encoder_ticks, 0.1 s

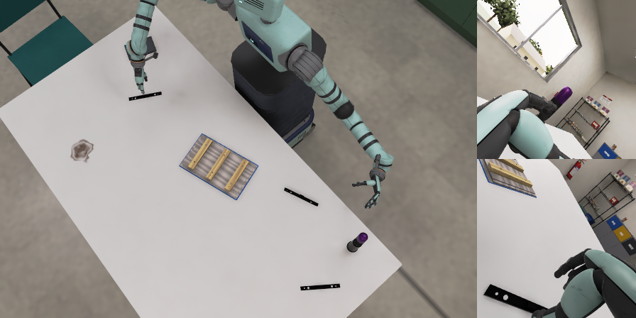R joints 82 76 -95 90 120 -31 -15, 561 -302 94, -1 -1 -100, 75 66 -1, 36, tips 13 7 104, 13 74 106, 6 37 62. L joints -11 31 76 65 145 -68 12, 205 746 166, 96 -27 11, -26 -96 -13, 81, tips 13 10 103, 18 -89 104, 4 -90 105. Torso joints 219. Base. Camera 833 837 1909, -19 -29 -94, -76 65 -5
2981,2912,970,3074,3412,1691,1873,36,13,7,104,13,74,106,6,37,62,1925,2400,2908,2790,3694,1276,2190,81,13,10,103,18,-89,104,4,-90,105,219,0,0,2048

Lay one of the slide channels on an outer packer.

2884,2865,1095,2967,3587,1562,1609,22,13,18,104,13,65,105,6,37,62,1925,2400,2908,2790,3694,1276,2190,81,13,10,103,17,-90,104,3,-90,105,219,0,0,2048
